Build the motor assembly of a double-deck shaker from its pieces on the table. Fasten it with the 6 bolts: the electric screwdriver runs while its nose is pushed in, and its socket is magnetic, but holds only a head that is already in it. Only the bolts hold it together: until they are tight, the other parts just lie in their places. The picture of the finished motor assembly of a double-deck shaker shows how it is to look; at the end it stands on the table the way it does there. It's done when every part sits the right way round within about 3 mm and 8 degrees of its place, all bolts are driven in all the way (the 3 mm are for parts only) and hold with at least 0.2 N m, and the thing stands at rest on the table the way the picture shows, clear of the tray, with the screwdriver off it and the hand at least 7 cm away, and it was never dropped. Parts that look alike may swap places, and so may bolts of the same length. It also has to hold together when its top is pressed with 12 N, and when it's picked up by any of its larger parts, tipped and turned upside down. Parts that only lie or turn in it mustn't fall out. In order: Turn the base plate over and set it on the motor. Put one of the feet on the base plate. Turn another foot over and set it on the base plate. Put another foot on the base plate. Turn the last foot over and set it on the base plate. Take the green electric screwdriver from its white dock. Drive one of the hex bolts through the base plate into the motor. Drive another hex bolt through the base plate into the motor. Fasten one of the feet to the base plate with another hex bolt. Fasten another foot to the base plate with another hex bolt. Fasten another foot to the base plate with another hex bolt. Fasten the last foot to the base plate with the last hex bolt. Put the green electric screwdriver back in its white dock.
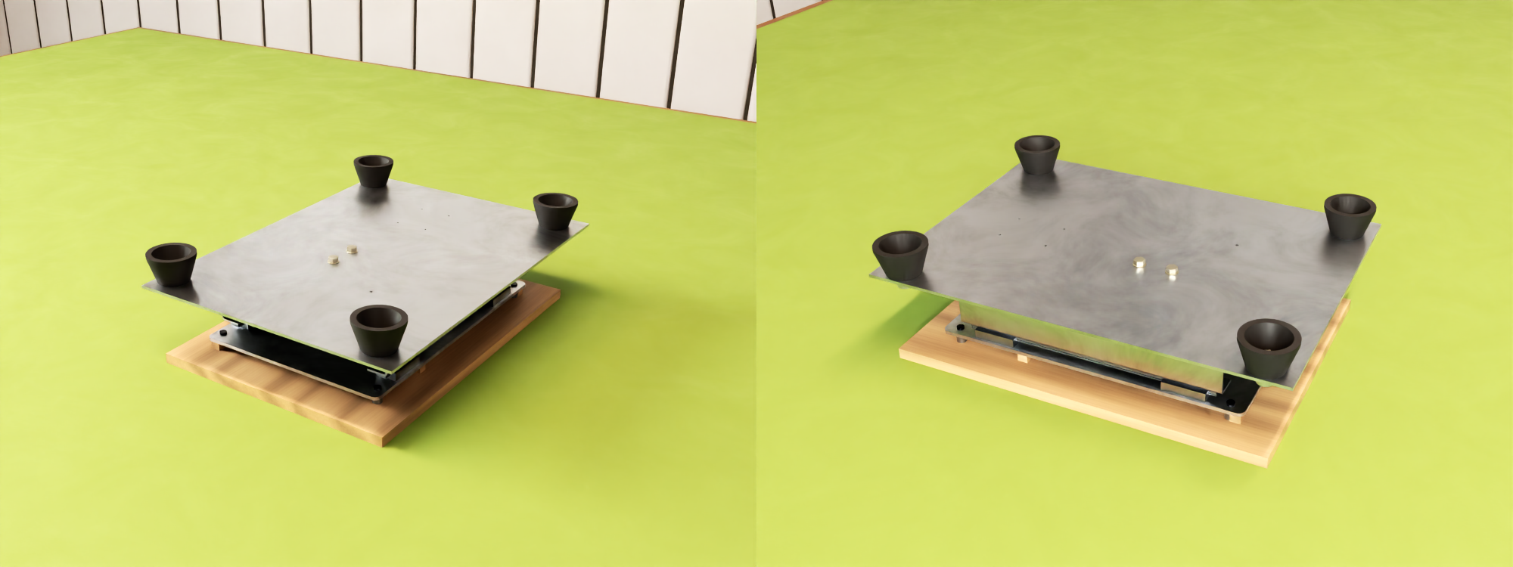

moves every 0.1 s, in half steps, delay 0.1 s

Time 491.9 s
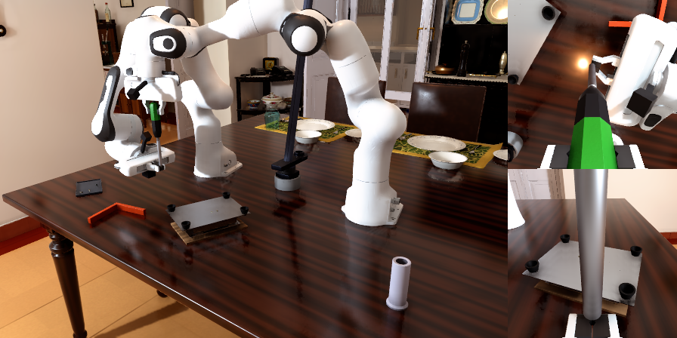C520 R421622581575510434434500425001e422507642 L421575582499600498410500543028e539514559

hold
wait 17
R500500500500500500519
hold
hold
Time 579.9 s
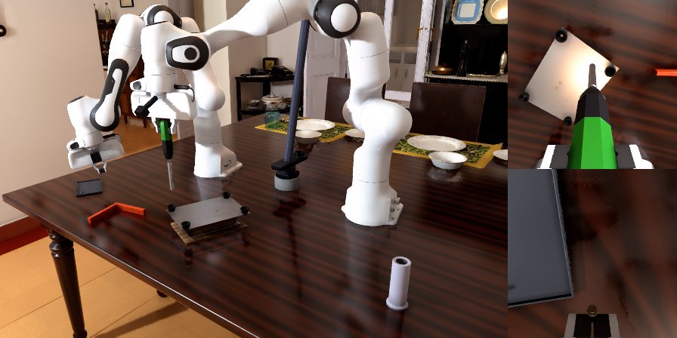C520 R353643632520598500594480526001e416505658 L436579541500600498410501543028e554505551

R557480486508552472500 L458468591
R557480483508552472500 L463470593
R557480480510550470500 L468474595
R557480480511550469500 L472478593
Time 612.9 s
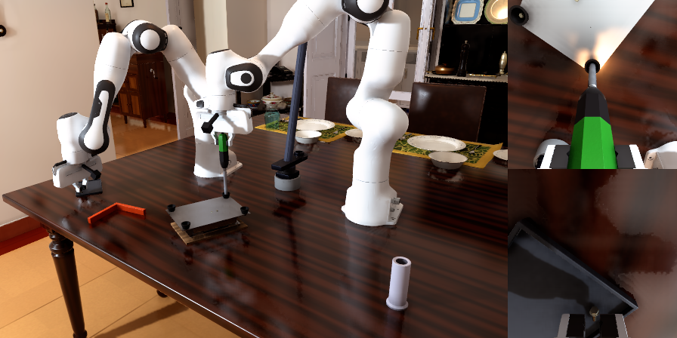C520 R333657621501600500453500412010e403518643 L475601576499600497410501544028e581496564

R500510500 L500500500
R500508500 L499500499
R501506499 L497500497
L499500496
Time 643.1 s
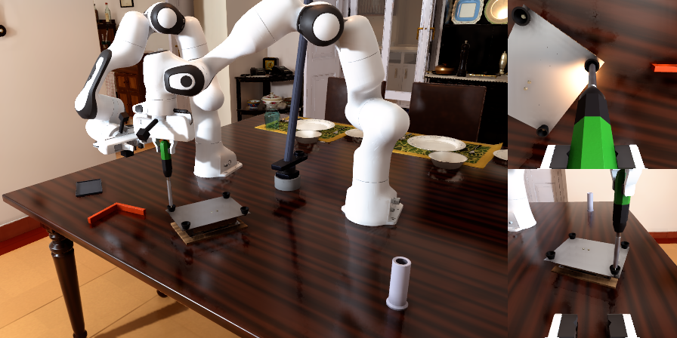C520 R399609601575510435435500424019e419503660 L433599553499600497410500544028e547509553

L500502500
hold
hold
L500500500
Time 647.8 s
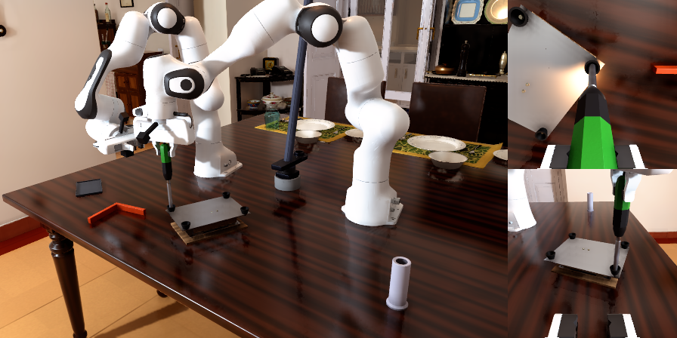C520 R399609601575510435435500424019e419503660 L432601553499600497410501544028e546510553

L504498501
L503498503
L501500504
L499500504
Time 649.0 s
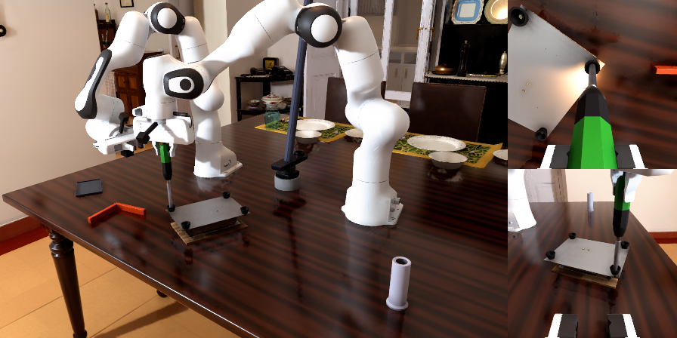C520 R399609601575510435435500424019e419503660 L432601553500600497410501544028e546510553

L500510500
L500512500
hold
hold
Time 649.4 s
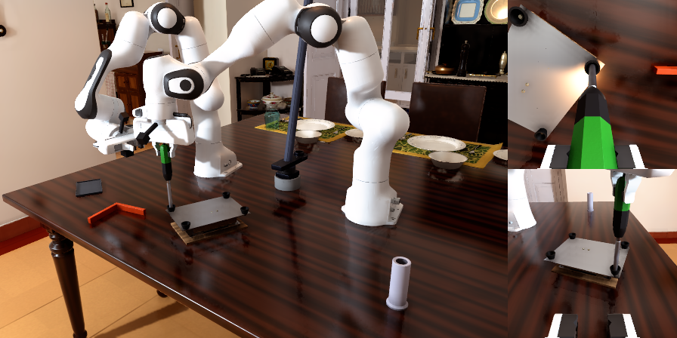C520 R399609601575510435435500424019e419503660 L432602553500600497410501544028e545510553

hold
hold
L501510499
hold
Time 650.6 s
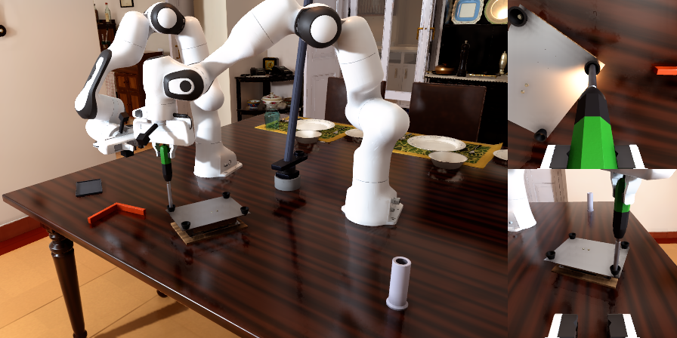C520 R399609601575510435435500424019e419503660 L432602553500600497410501544028e545510552

L503510500
hold
L500510500
hold
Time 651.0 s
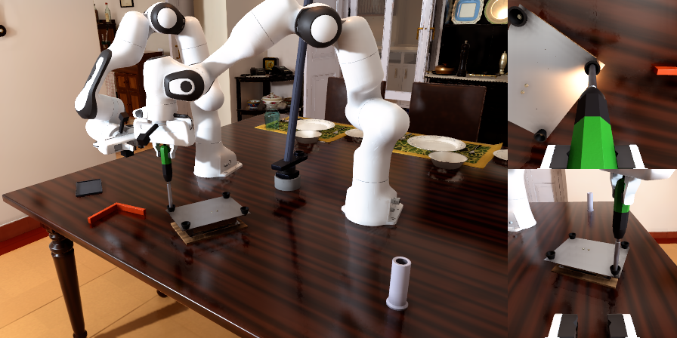C520 R399609601575510435435500424019e419503660 L432603553499600497410501544028e545510553

hold
hold
L501510499
hold
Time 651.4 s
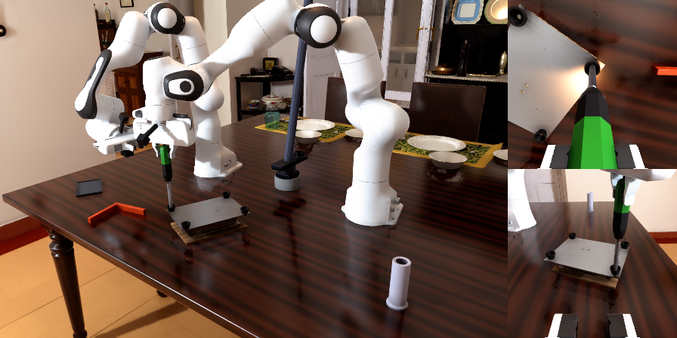C520 R399609601575510435435500424019e419503660 L432603553500600497410501544028e545510552

hold
hold
hold
L500510500
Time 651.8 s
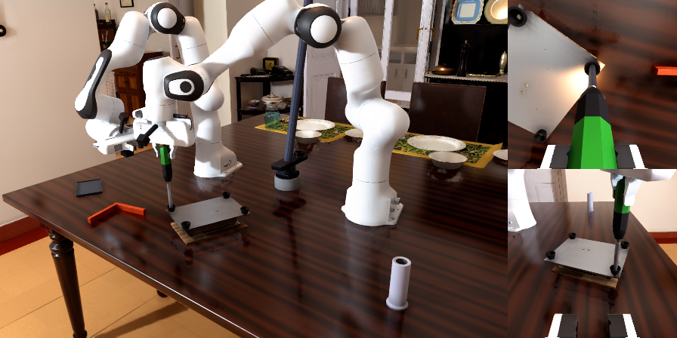C520 R399609601575510435435500424019e419503660 L432603553500600497410501544028e545510552

hold
hold
hold
hold
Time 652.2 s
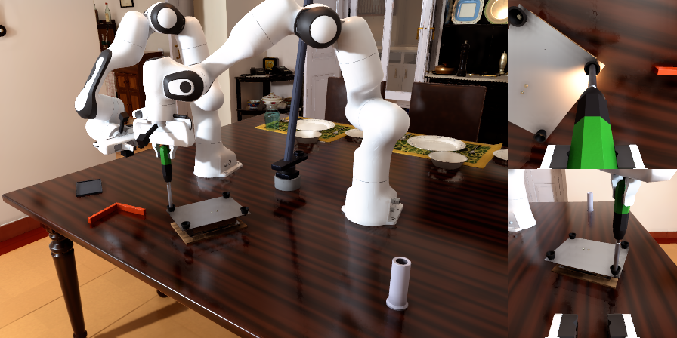C520 R399609601575510435435500424019e419503660 L432603553500600497410501544028e545510552

hold
hold
hold
hold
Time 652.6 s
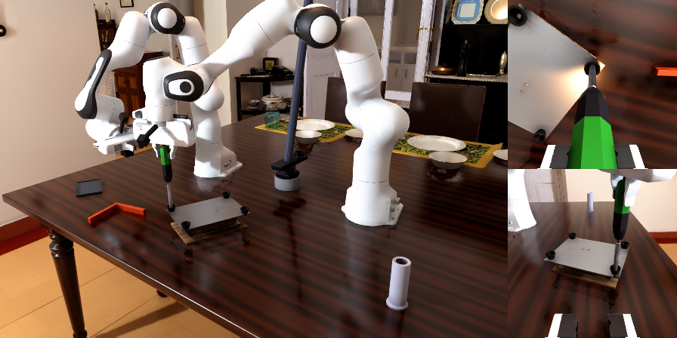C520 R399609601575510435435500424019e419503660 L432603553500600497410501543028e545510552

hold
hold
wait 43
L501488501
L503462500
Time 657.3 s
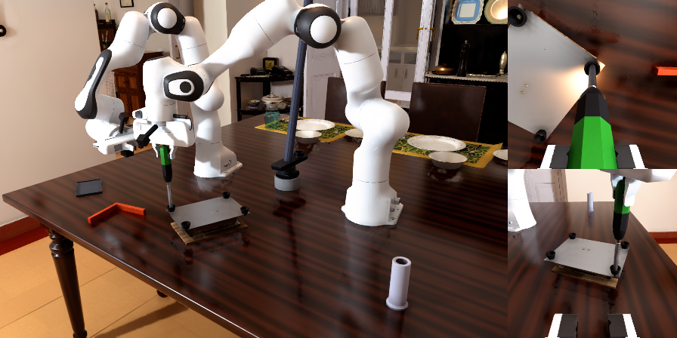C520 R399609601575510435435500424019e419503660 L432603553500600497410501544028e545510552

L508434486500498500500
L517418466500494500500
L530434436500490500500
L542466415499486499500
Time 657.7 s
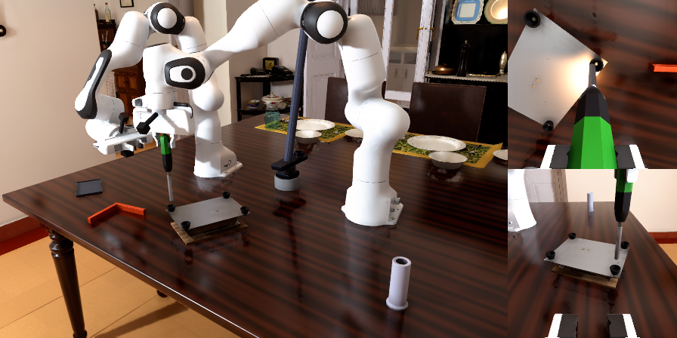C520 R399609601575510435435500424019e418503660 L434592550499600497409501542028e550507553

L549486402499484499500
L549488402499484499500
L549486402499486499500
L551488404499486499500
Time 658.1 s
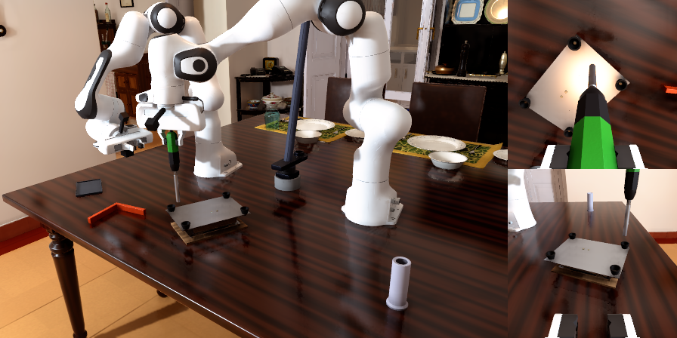C520 R399609601575510435434500424019e418503660 L444587531500600496405501533028e558503551

L552488405499484499500
L553488404499484499500
L559488406499484499500
L562488409499484499500
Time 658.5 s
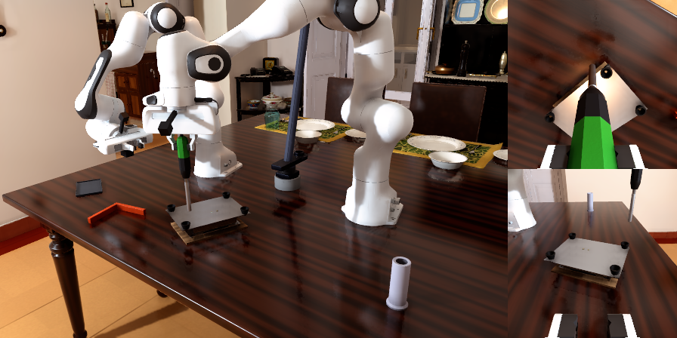C520 R399609601575510435434500424019e418503660 L455585511501600496403502522028e564501549

L565488415499484499500
L568488415499482499500
L572488419500482500500
L578490422500484500500
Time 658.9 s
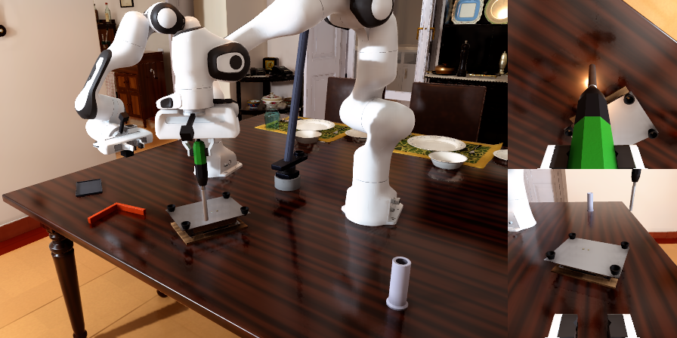C520 R399609601575510435434500424019e418503660 L468582492502600495401503510028e570499548

L583492428499484499500
L585492432499482499500
L587492435499482499500
L589490436500482500500
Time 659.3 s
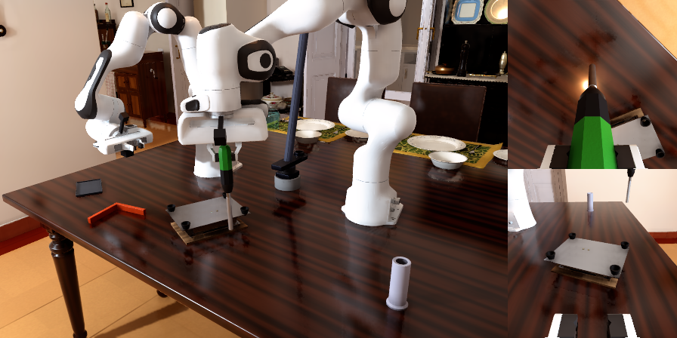C520 R399609601575510435434500424019e418503660 L485581477503600495400503498028e577497548

L589490442500482500500
L592492445500482500500
L595492450499482499500
L597492453500482500500
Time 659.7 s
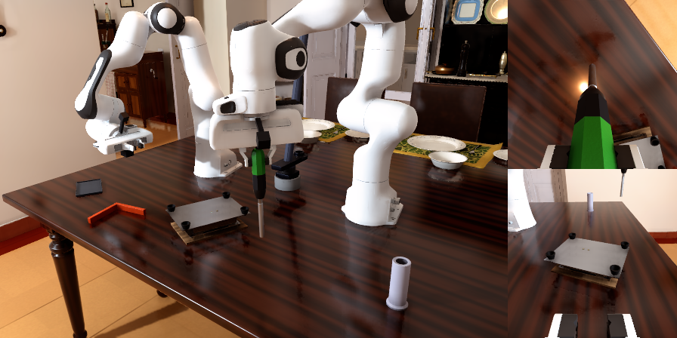C520 R399609601575510435434500424019e418503660 L504579464503600496401502485028e584496549

L600492459500482500500
L602494463500482500500
L603492470500480500500
L606494476500480500500
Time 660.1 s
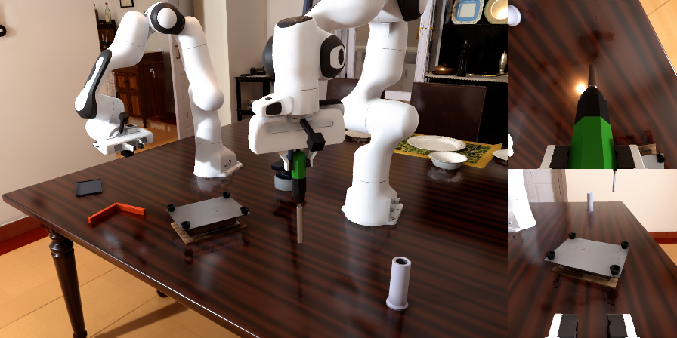C520 R399609601575510435434500424019e418503660 L526578455503600496404502472028e590495552

L607494480500480500500
L607496486500482500500
L609498490501482501500
L609496493501480501500
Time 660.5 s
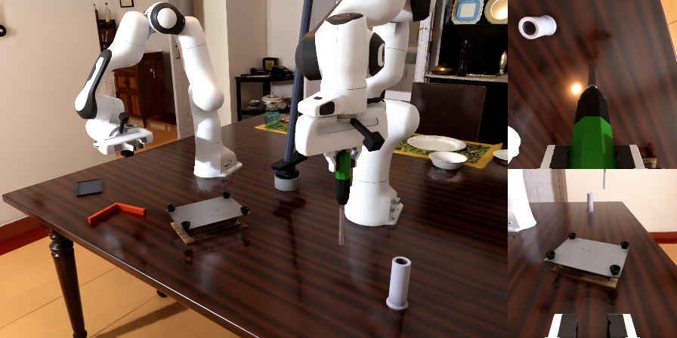C520 R399609601575510435434500424019e418503660 L548578451503600497409502458028e597495557

L609498493501480501500
L606500493500480500500e527504518
L586516496500484500500
L559532497500490500500
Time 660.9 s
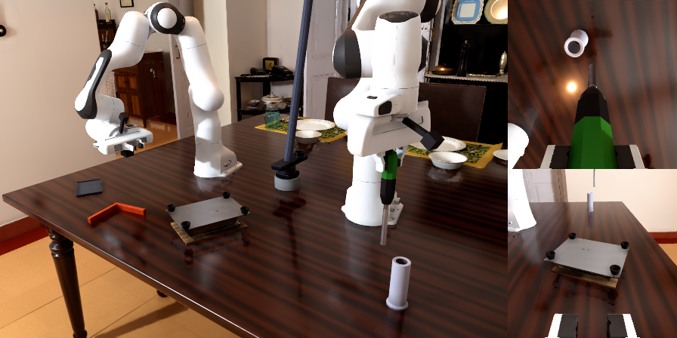C520 R399609601575510435434500424019e418503660 L571578449502600498416501446028e603496562

L530552498
L513562499501498499500
L501570501
L499574501
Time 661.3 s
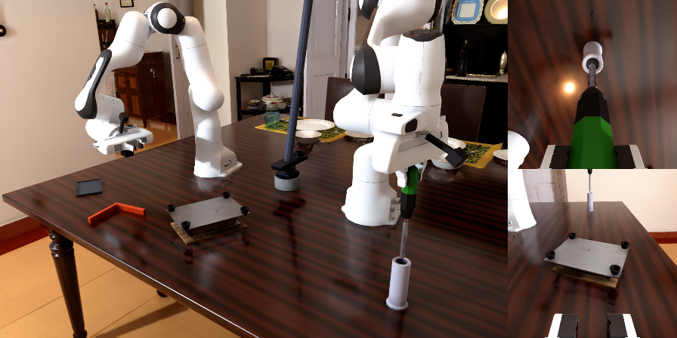C520 R399609601575510435435500424019e419503660 L580587449502600498419501442028e603496560

L499576501
L499574501
L499566501
L499554501
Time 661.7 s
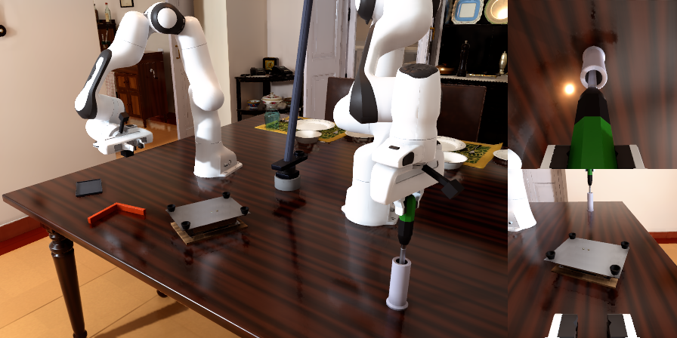C520 R399609601575510435435500424019e419503660 L580603449502600499419501442028e598496552

L499536499
L499524499
L500514500
L500510500
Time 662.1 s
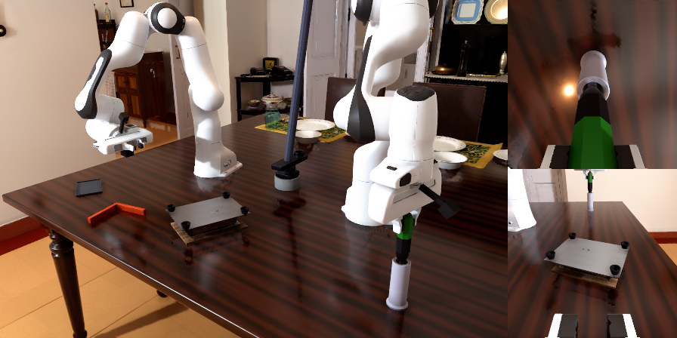C520 R399609601575510435435500424019e419503660 L579612449502600499419501442028e595496547

L500508500
L500508500
hold
L500502500500500500522
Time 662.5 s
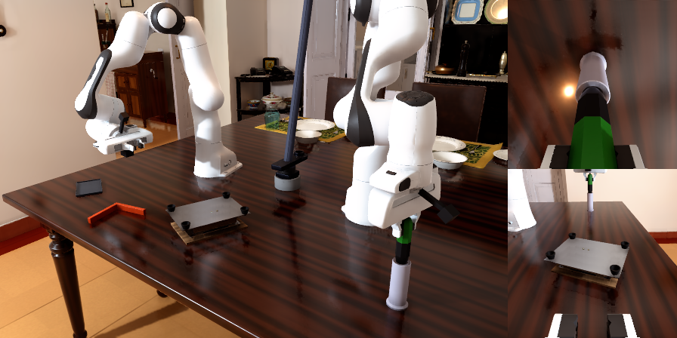C520 R399609601575510435435500424019e419503660 L579614449502600498419501442028e594496545

hold
hold
hold
hold
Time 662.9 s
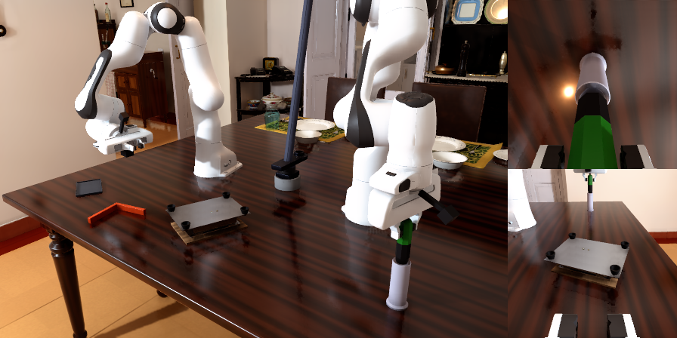C520 R399609601575510435435500424019e419503660 L579615449502600498419501442045e594496545

hold
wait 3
L500492500
L500480500
L500462500
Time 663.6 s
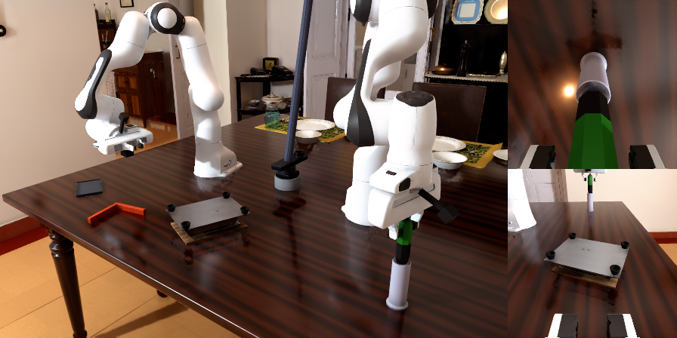C520 R399609601575510435435500424019e419503660 L579614449502600498419501442050e594496545

L499448501
L499438501
L499438501
L499450501
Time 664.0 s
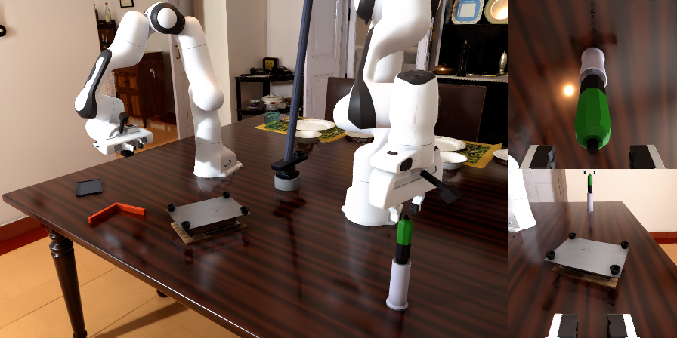C520 R399609601575510435434500424019e418503660 L579603449502600498419501442050e598496552

L499464501
L500482503
hold
hold
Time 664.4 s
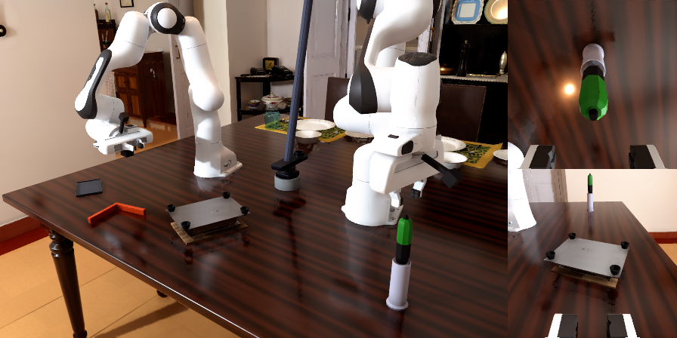C520 R399609601575510435434500424019e418503660 L579596449502600498419501442050e600496557

hold
hold
hold
hold
